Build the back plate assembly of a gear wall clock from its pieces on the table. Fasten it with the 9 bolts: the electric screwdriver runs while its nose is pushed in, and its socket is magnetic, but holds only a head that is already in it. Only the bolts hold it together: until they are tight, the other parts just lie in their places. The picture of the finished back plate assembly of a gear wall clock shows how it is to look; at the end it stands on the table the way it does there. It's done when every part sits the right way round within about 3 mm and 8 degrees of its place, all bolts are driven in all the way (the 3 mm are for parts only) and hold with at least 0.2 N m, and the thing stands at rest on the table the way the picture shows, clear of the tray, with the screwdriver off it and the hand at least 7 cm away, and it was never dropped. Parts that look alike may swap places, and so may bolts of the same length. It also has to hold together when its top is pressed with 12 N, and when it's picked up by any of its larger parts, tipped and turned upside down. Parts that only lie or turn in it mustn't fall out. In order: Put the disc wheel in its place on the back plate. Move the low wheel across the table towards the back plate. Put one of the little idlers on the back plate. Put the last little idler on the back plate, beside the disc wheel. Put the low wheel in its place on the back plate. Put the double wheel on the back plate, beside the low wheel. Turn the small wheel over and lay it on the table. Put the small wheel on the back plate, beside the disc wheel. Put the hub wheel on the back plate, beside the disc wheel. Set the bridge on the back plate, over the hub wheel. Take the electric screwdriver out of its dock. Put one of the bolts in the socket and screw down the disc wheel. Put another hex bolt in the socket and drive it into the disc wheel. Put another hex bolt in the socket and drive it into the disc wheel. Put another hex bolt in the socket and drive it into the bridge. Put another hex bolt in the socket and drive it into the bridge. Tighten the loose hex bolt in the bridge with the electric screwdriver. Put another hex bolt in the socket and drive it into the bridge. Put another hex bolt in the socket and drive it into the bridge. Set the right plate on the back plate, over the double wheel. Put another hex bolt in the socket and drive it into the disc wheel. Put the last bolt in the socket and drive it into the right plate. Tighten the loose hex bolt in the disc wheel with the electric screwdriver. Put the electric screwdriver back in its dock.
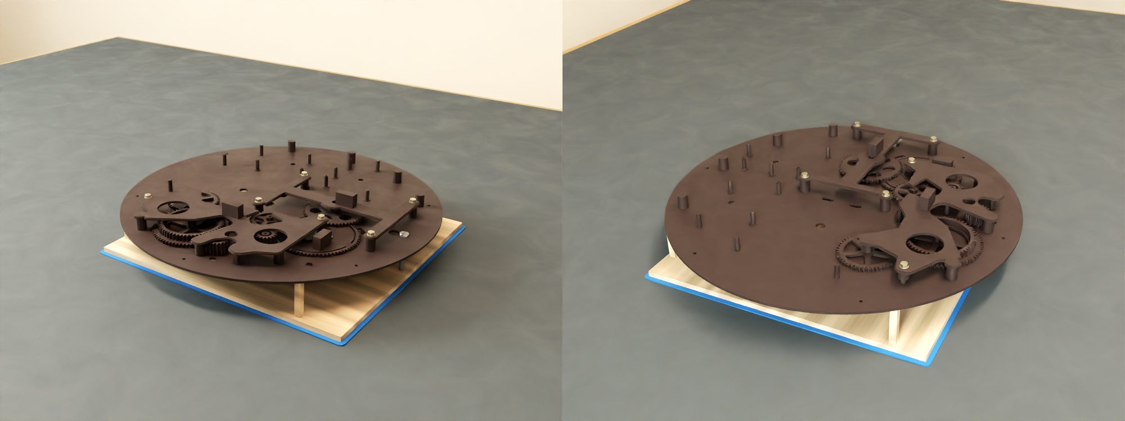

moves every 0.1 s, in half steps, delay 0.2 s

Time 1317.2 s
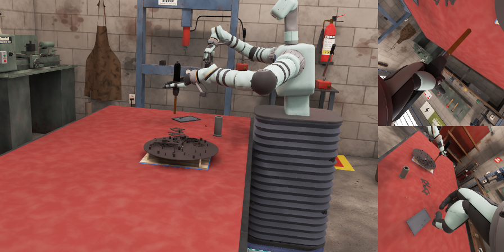C514 R531536786500600500441500419002t515529590i515550592m506536562e605520831 L481549641407515465531477408000t515442596i518438606m504469601e573532578

R502554463498478500500
R501568457498472500500
R500578453500468500500
R498580454500466500500
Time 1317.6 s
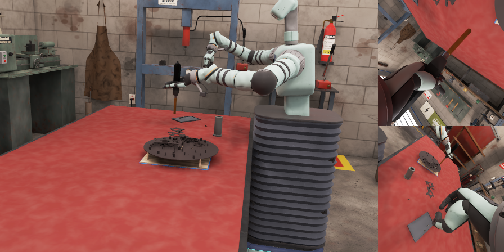C514 R531547778500600500452500412002t515529590i515550592m506536562e601529829 L481549641407515465531477408000t515442596i518438606m504469601e573532578

R498578454500466500500
R500576451500466502500e469562461
R500576449500466502500
R502578449500468500500
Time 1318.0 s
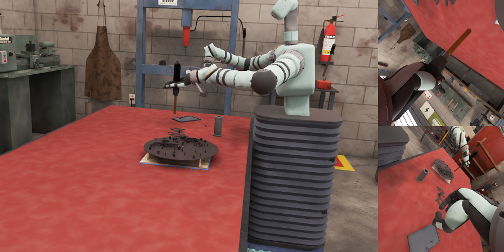C514 R530566768501600500477500403002t515529590i515550592m506536562e594543822 L481549641407515465531477408000t515442596i518438606m504469601e573532578

R503580447500468500500
R501580447500466502500
R498578452500466502500
R499568456500470500500
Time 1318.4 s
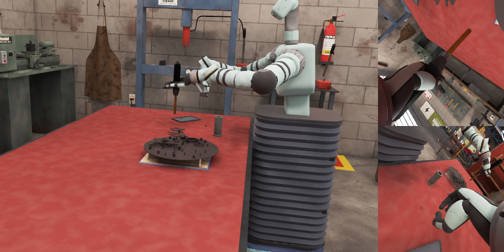C514 R530584756501600500502500400002t515529590i515550592m506536562e588554812 L481549641407515465531477408000t515442596i518438606m504469601e573532578

R501560459500472500500
R502556463500474502500
R501556469500478502500
R500550478500482502500
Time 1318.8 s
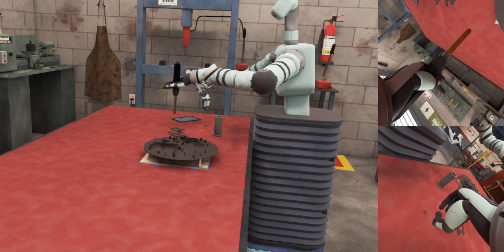C514 R529600746501600500526500403002t515529590i515550592m506536562e583561802 L481549641407515465531477408000t515442596i518438606m504469601e573532578

R502542486500484502500
R503532493500488500500
R504524499500492500500
R504512501
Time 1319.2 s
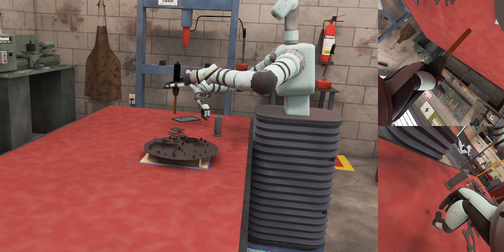C514 R529611742501600500539500408002t515529590i515550592m506536562e581564795 L481549641407515465531477408000t515442596i518438606m504469601e573532578

hold
hold
hold
hold
